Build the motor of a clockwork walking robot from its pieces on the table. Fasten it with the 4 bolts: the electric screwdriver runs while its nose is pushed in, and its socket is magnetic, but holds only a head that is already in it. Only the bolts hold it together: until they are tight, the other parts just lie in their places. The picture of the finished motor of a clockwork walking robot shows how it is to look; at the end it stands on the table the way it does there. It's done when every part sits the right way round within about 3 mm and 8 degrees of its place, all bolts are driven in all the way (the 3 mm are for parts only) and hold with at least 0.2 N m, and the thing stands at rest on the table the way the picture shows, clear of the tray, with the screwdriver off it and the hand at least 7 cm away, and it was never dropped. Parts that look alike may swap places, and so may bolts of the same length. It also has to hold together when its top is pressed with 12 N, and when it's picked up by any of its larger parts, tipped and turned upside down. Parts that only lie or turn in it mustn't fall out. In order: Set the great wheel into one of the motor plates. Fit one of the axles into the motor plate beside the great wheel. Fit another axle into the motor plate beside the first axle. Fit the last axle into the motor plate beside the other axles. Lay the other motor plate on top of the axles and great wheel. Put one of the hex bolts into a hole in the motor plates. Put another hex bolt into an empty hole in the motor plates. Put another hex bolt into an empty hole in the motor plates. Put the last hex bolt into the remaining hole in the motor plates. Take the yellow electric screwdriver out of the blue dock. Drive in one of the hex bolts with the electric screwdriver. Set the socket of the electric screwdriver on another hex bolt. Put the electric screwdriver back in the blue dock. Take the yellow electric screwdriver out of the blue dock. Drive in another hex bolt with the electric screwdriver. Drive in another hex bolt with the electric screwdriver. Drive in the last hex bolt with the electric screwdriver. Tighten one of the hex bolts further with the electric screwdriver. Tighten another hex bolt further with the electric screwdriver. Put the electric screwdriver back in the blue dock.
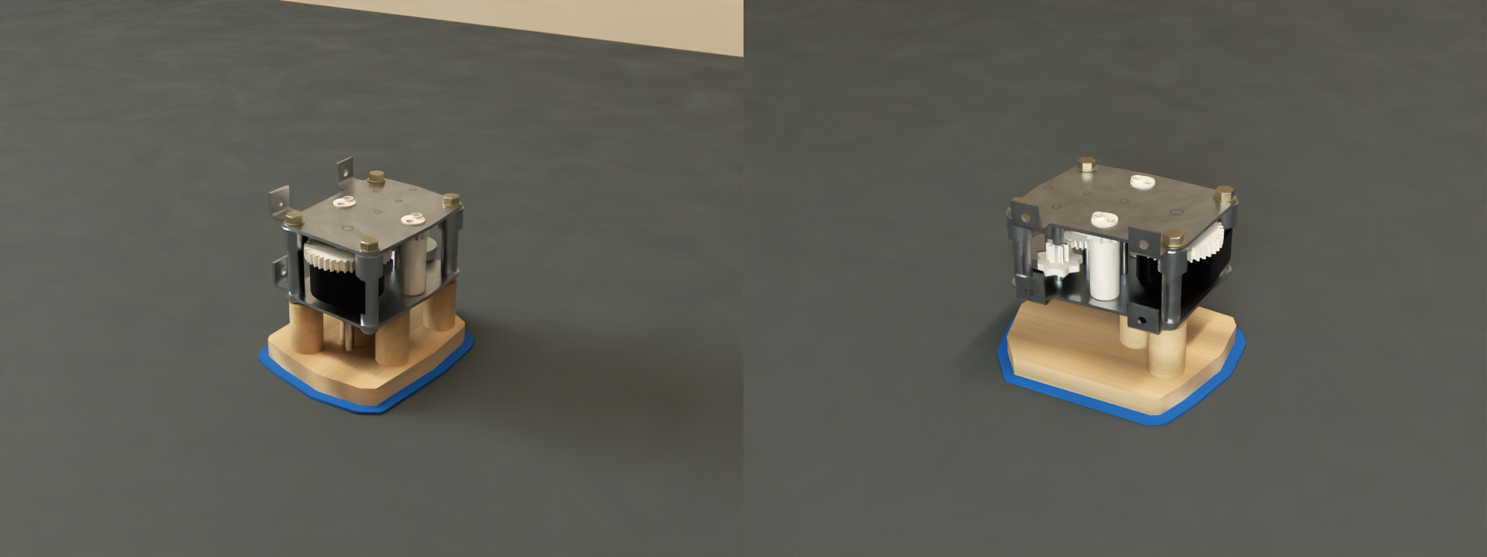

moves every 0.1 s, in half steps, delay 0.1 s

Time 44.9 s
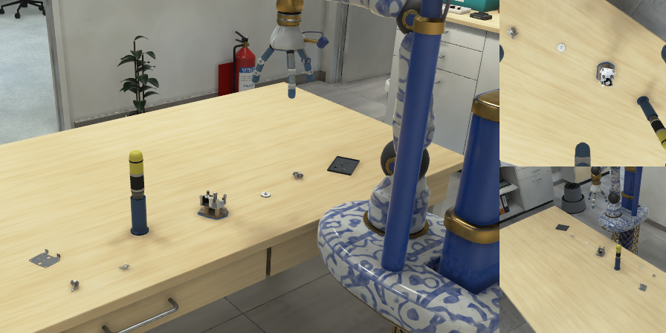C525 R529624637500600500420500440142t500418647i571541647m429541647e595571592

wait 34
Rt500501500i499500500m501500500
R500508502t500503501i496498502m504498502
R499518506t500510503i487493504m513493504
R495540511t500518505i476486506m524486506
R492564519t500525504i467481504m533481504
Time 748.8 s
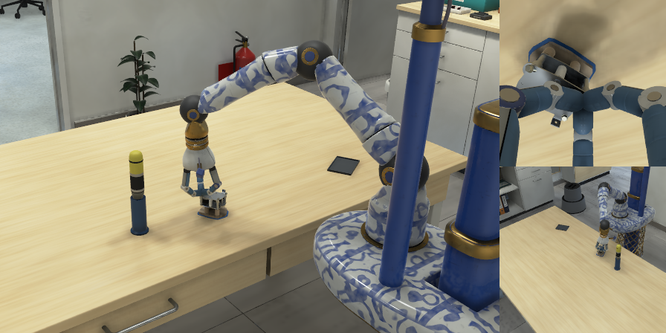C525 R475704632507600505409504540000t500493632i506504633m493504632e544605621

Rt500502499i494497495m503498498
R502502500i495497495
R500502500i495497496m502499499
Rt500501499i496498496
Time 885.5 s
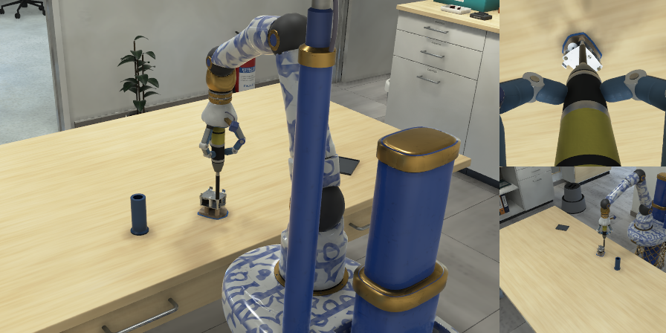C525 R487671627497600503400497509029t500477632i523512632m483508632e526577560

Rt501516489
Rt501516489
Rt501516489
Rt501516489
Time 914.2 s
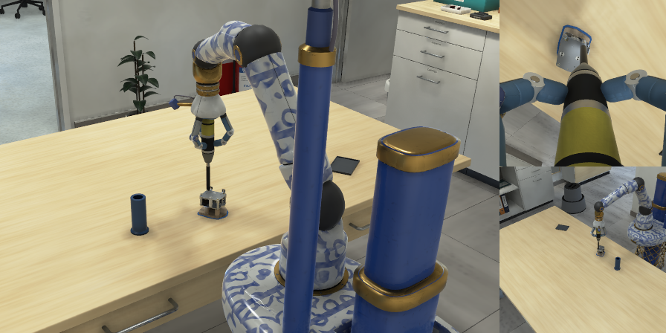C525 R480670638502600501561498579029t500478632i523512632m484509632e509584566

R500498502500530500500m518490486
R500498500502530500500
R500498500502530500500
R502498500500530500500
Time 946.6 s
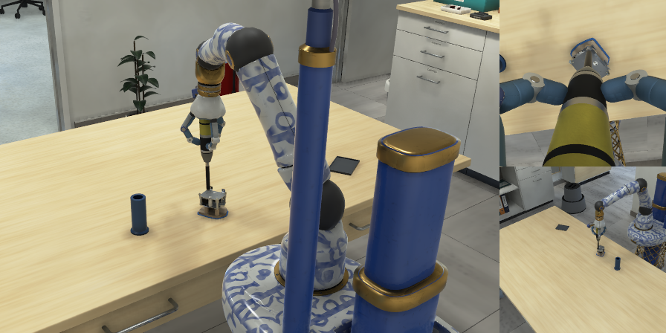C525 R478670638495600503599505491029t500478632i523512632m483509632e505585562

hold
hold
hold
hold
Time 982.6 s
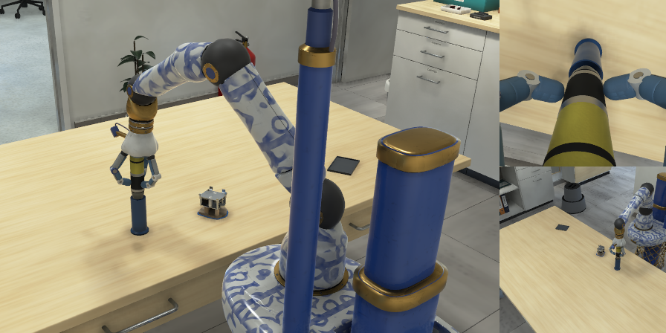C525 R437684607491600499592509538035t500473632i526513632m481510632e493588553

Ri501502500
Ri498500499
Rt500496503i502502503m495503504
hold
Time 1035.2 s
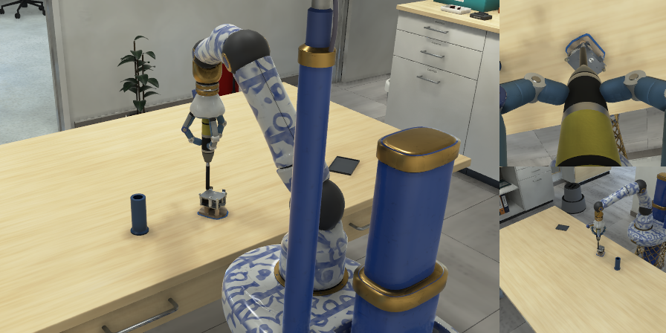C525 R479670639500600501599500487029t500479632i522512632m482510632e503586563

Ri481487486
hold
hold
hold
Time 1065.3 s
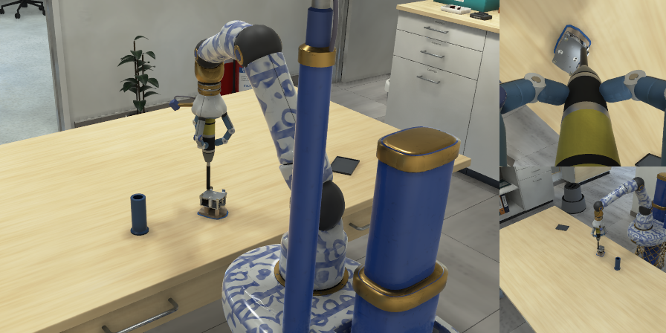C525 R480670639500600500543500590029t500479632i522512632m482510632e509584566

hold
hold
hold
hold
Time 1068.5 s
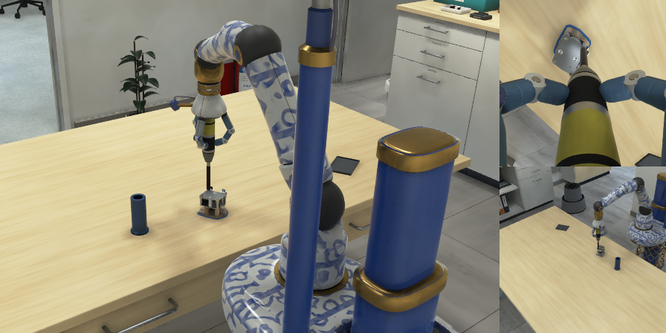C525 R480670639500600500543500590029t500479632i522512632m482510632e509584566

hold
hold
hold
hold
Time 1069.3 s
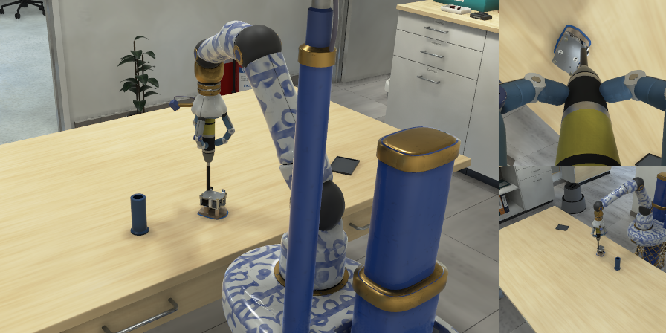C525 R480670639500600500543500590029t500479632i522512632m482510632e509584566

R500498500500534500500
R498498500500542500500
R498498500502542500500
R498498498502542500500
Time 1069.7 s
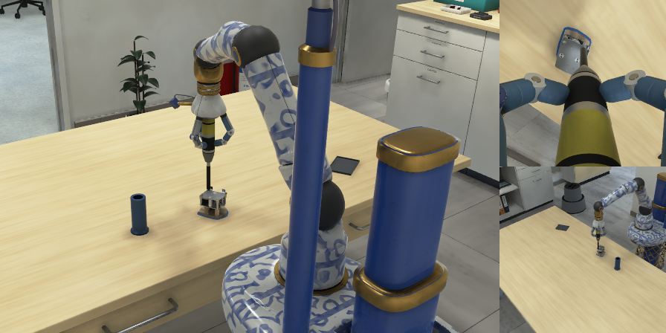C525 R480670639500600500561499579029t500479632i522512632m482510632e508584566

R498498500500542500500
R500498500500542500500
R500498500502536500500
R500498498502522500500
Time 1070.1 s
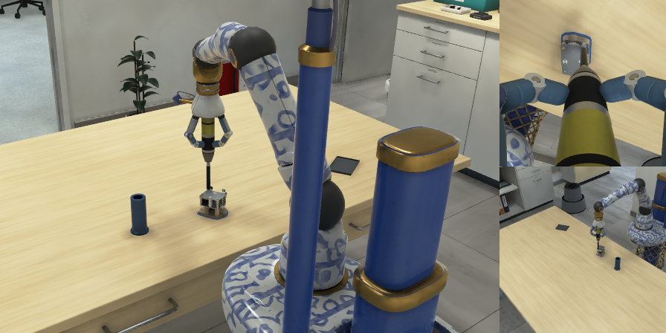C525 R480670639501600501583499556029t500479632i522512632m482510632e506585565

hold
R500498500
hold
hold
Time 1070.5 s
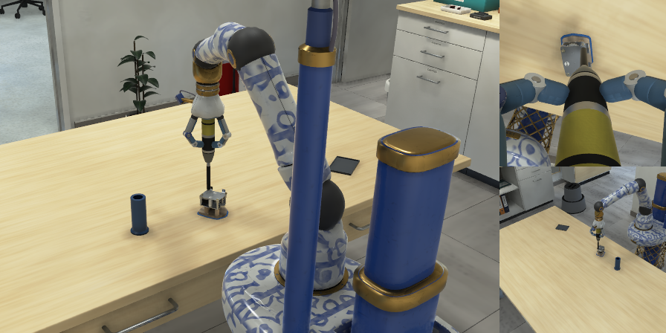C525 R480670639501600501588499547029t500479632i522512632m482510632e506585564

hold
hold
hold
hold
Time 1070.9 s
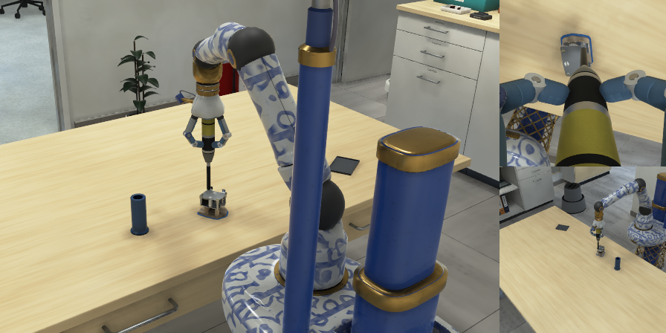C525 R480670639501600501588499548029t500479632i522512632m482510632e506585564

hold
hold
hold
hold
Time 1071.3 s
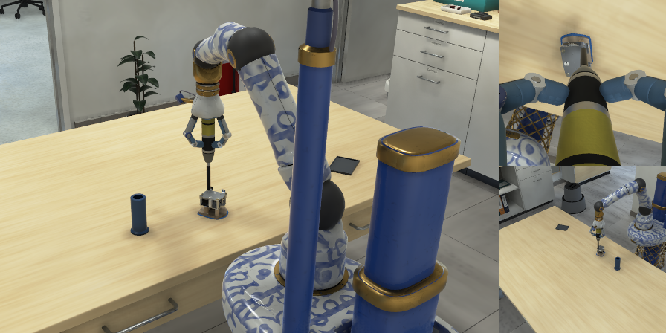C525 R480670639501600501588499548029t500479632i522512632m482510632e506585564

hold
hold
hold
hold
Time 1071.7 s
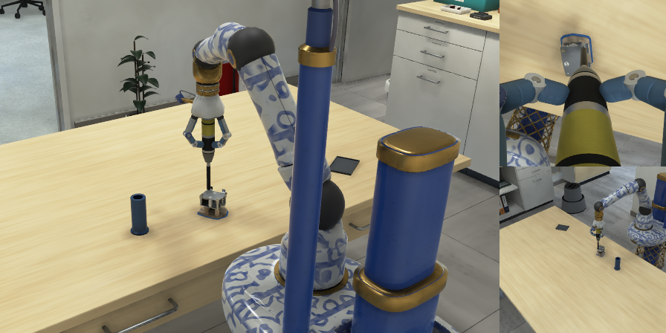C525 R480670639501600501588499548029t500479632i522512632m482510632e506585564

hold
hold
hold
hold
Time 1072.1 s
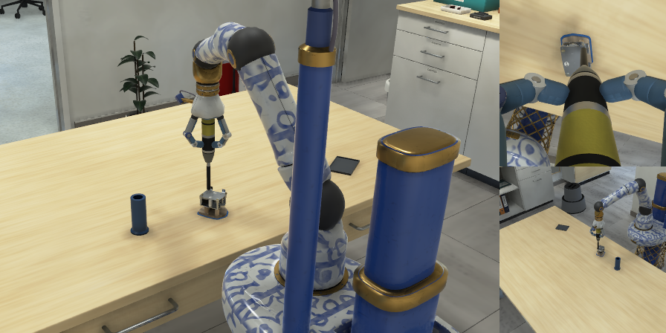C525 R480670639501600501588499548029t500479632i522512632m482510632e506585564

hold
hold
hold
Ri479490486
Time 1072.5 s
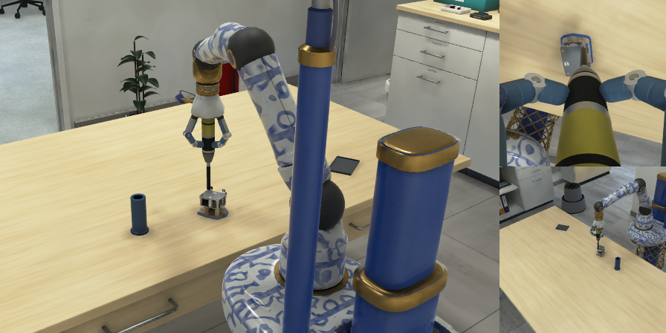C525 R480670639501600501588499548029t500479632i522512632m482510632e506585564

hold
hold
hold
hold
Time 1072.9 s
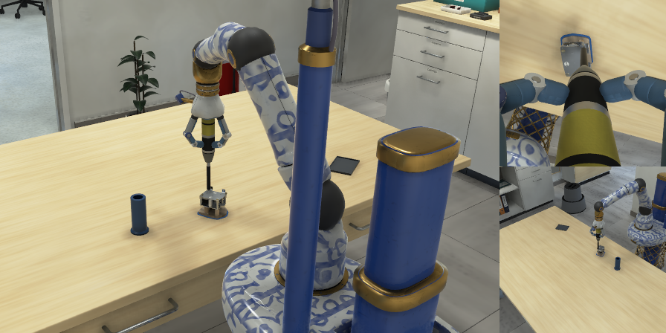C525 R480670639501600501588499548029t500479632i522512632m482510632e506585564

hold
hold
R498498500
hold
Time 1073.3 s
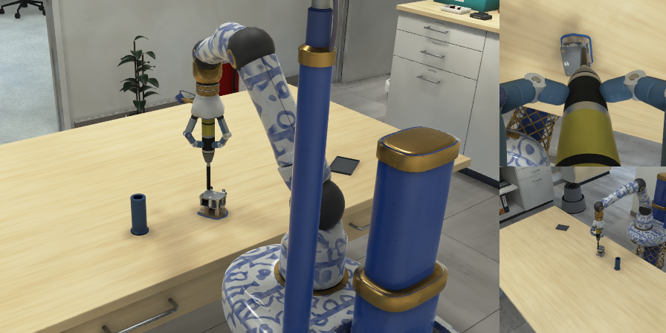C525 R480670639501600501588499548029t500479632i522512632m482510632e506585564

hold
R500500500
R500500500500500502500
hold
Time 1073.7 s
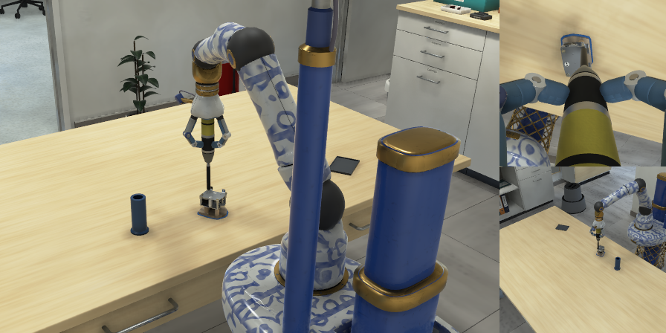C525 R479670639501600501588498548029t500479632i522512632m482510632e505585564

Ri480489486m521490484
hold
hold
hold
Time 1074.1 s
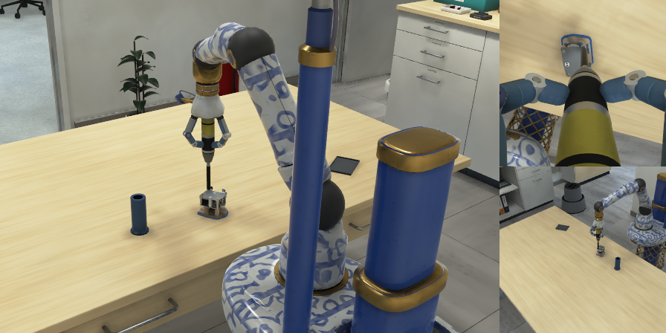C525 R479670639501600501588499548029t500479632i522512632m482510632e505585564

hold
hold
hold
hold
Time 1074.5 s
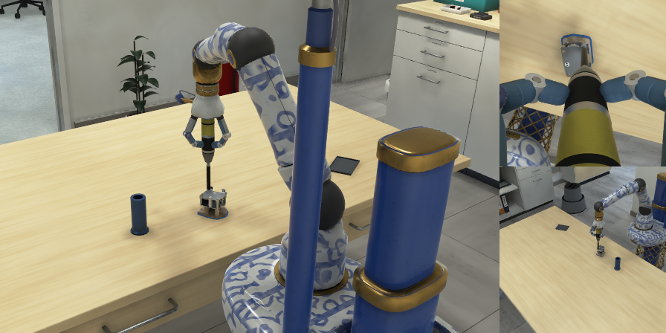C525 R479670639501600501588499548029t500479632i522512632m482510632e505585564

hold
hold
hold
hold
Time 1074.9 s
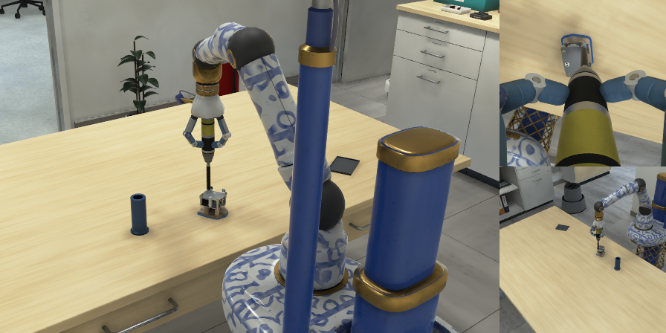C525 R479670639501600501588499548029t500479632i522512632m482510632e505585564

hold
Ri479489486
Rt500514490
hold
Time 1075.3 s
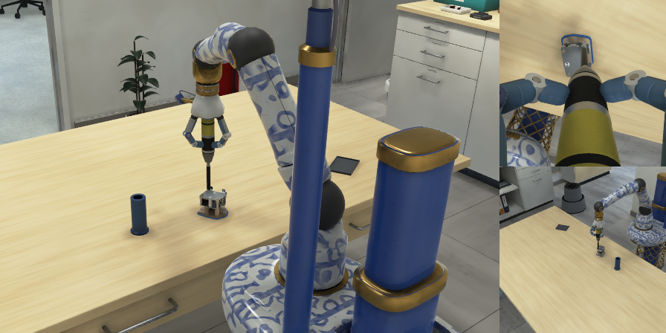C525 R479670639501600501588499548029t500479632i522512632m482510632e505585564

hold
hold
hold
hold
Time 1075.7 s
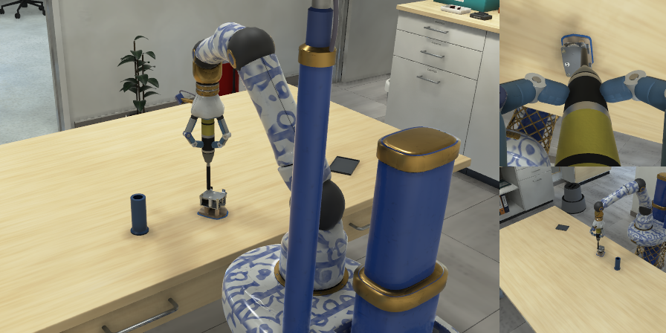C525 R479670639501600501588499548029t500479632i522512632m482510632e505585564

hold
hold
hold
hold
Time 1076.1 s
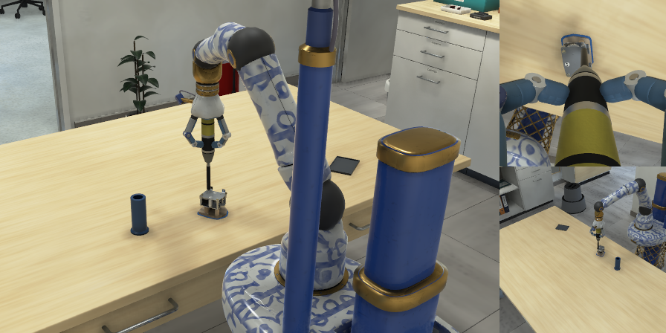C525 R479670639501600501588499548029t500479632i522512632m482510632e505585564

hold
hold
hold
hold
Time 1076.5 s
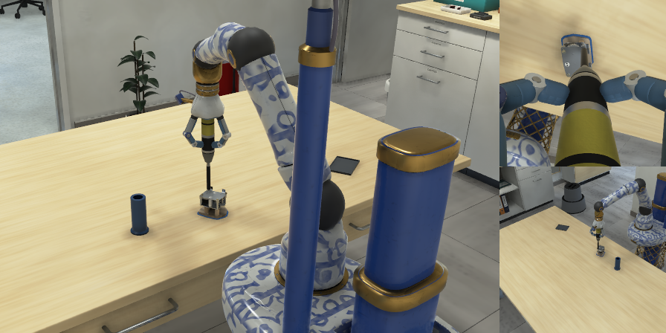C525 R479670639501600501588499548029t500479632i522512632m482510632e505585564

hold
hold
hold
hold
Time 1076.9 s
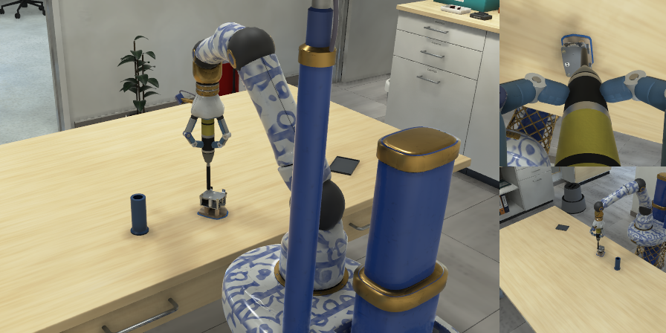C525 R479670639501600501588499548029t500479632i522512632m482510632e505585564

hold
hold
hold
hold
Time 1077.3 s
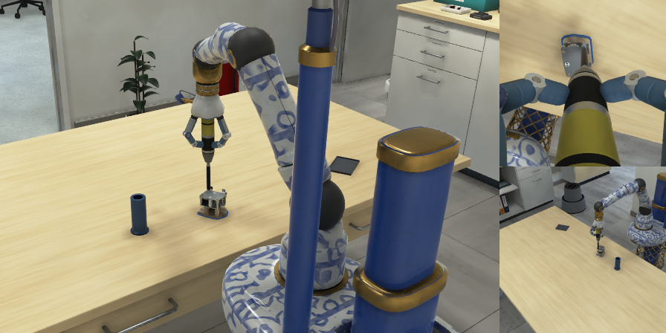C525 R479670639501600501588499548029t500479632i522512632m482510632e505585564

hold
hold
hold
hold
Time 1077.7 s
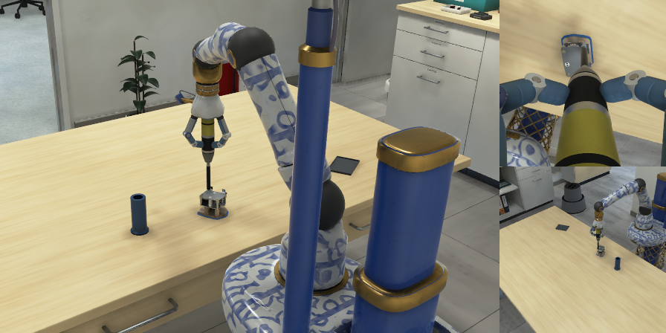C525 R479670639501600501588499548029t500479632i522512632m482510632e505585564

hold
hold
hold
hold
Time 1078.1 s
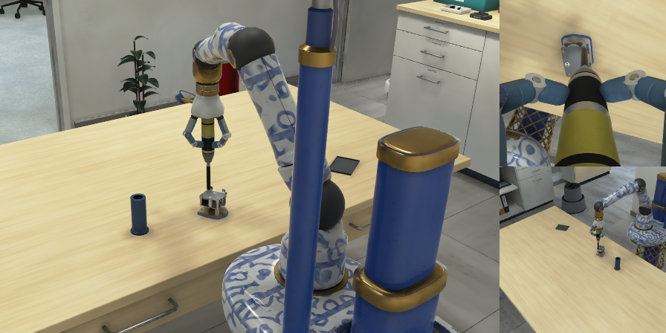C525 R479670639501600501588499548029t500479632i522512632m482510632e505585564

hold
hold
hold
hold
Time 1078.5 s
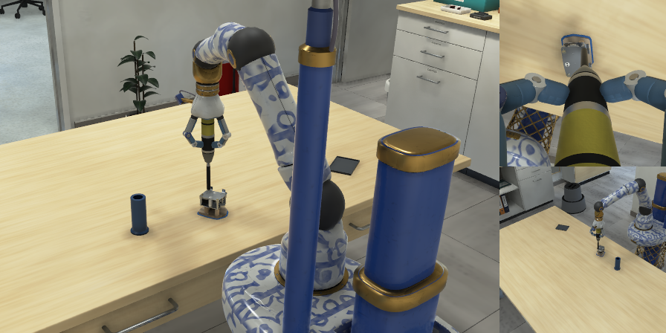C525 R479670639501600501588499548029t500479632i522512632m482510632e505585564

hold
hold
hold
hold
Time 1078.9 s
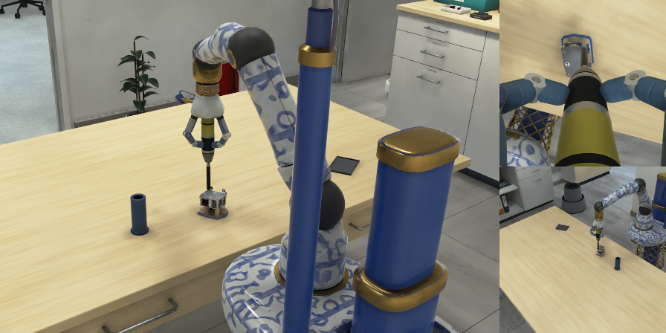C525 R479670639501600501588499548029t500479632i522512632m482510632e505585564

hold
hold
hold
hold
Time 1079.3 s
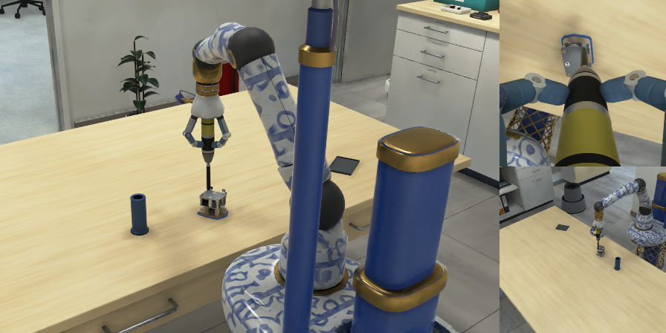C525 R479670639501600501588499548029t500479632i522512632m482510632e506585564

hold
hold
hold
hold
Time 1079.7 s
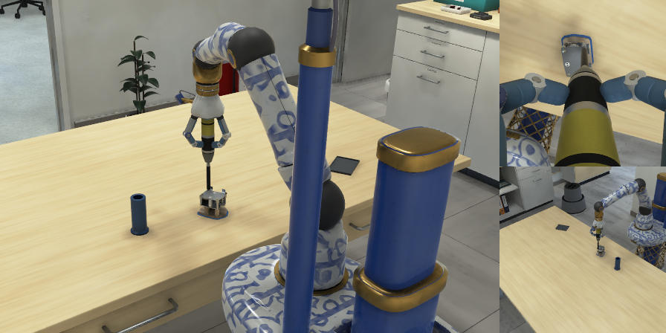C525 R479670639501600501588499548029t500479632i522512632m482510632e506585564

hold
hold
hold
hold
